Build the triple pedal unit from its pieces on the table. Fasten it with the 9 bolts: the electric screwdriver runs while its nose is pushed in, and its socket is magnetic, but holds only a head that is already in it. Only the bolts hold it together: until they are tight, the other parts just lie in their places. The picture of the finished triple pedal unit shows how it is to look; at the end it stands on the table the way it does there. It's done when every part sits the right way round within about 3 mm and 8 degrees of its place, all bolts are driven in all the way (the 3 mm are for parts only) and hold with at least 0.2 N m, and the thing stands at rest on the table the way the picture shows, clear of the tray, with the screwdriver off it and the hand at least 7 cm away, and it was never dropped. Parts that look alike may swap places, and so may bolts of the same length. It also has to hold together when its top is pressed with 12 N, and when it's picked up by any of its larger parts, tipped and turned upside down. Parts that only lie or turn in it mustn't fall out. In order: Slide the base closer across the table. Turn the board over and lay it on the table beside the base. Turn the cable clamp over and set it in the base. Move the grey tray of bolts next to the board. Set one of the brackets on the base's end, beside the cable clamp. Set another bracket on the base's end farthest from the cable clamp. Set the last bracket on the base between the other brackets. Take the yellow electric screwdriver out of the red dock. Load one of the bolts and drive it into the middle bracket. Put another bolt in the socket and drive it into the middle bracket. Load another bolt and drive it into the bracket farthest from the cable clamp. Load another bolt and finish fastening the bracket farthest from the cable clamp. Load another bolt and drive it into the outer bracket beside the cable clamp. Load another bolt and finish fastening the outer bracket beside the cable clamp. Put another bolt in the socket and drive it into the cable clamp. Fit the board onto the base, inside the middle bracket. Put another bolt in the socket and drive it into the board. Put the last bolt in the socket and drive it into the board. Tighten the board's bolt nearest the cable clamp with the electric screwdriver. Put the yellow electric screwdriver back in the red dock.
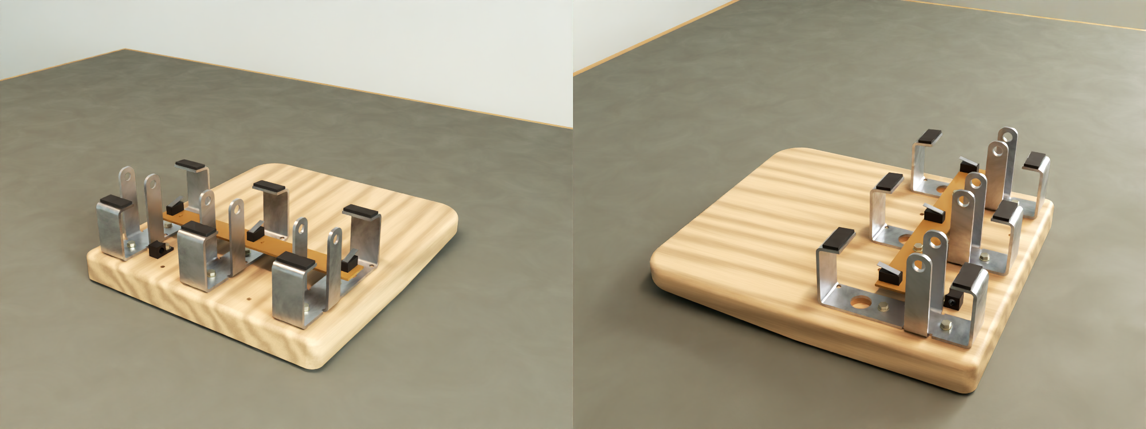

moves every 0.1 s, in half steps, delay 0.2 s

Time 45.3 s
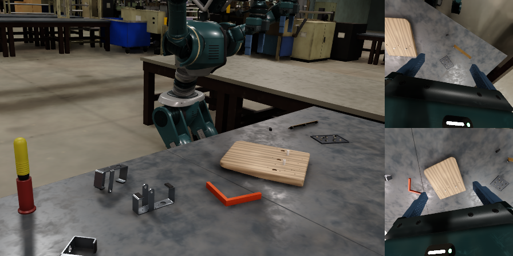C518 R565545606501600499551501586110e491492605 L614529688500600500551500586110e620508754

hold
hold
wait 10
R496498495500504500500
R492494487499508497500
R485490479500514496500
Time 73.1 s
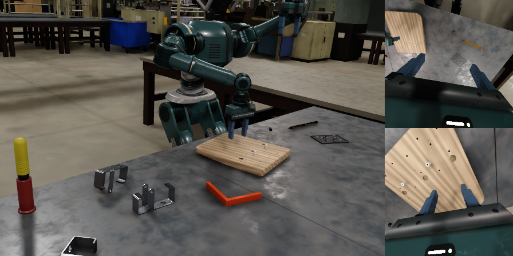C518 R558624589501600500418501442056e484550597 L613529672500600500571500570110e636508735

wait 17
L500502500500500500460
L503508502500498500460
L510520507502492501460e502496518
L520542513505484503460e504492534
L530560520507476504460e507494545
L540576526507470504460e512504548
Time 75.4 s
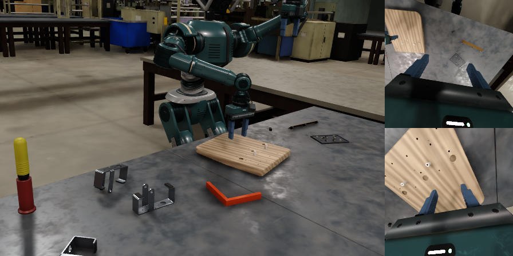C518 R558624589501600500418501442056e484550597 L615532673500600501568500573088e637508737

L547582530508468505460
L548582533509466504465
L546582532511466502500e519534534
L548584533511466502500
L548588533511466502500
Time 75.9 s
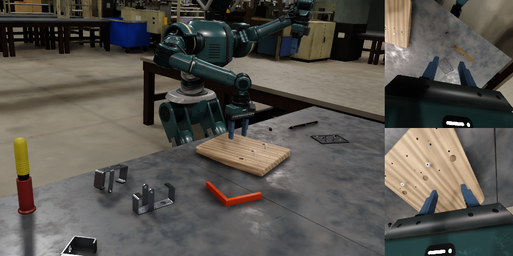C518 R558624589501600500418501442056e484550597 L626553681494600508544496590043e641512748

L546590532511466502500
L544588528511466502500e512534518
L542586527512466500500
L544586528513466499500
L544588531514468500500
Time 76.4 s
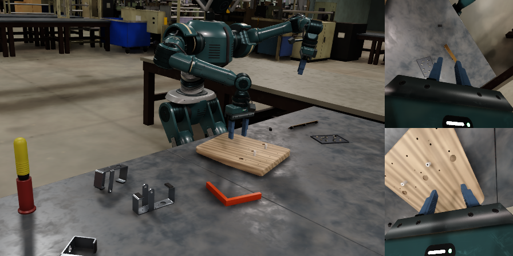C518 R558624589501600500418501442056e484551597 L637575688489598514517488598030e645522755

L544588531514468500500
L545588529513468499500
L544588531514466497500
L547588530514466497500
L545586529514468497500
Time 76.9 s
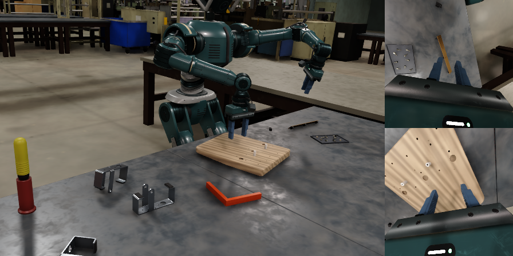C518 R558624589501600500418501442056e484551597 L650601697483596523484474595030e648532757

L543586530515468495500
L543584530515470495500
L543582530513472494500
L536576528512476496500
L524562525509482497500
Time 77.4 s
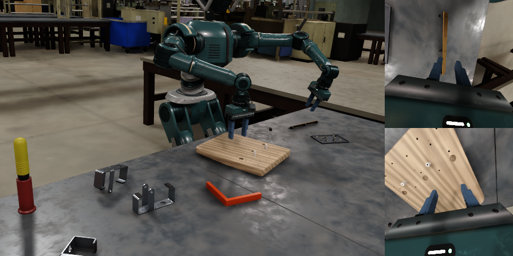C518 R558624589501600500418501442056e484551597 L662624705477592531456462581030e649543753

L514546519505488496500
L505528510e499506494
Re500498500 L501512506
L500504500500500500500e499498497
hold
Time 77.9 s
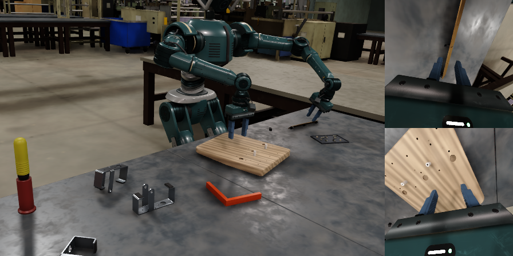C518 R558624589501600500418501442056e484550597 L666637711475591533445459573030e649550750

hold
hold
hold
hold
hold
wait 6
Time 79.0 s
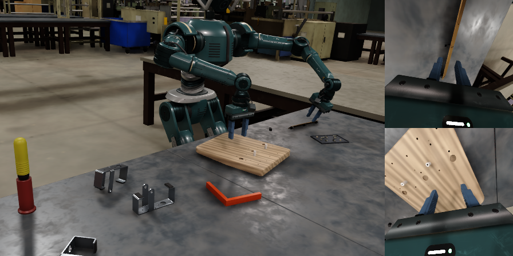C518 R558624589501600500418501442056e484550597 L667637711475591533445459573030e649550749

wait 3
L499502502500500500485
L499506502
L497514505
L495526508502502501500
L493532510
L493528510
L495520508
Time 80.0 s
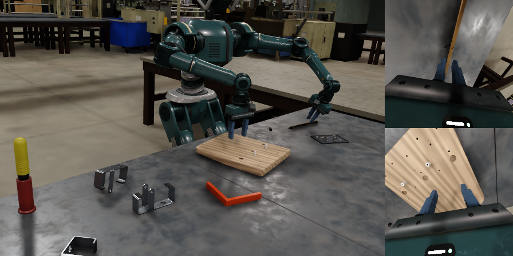C518 R558624589501600500418501442056e484550597 L666640712475591534446458573015e649552749

L497512505
L499506502
hold
L498502499500500500485
hold
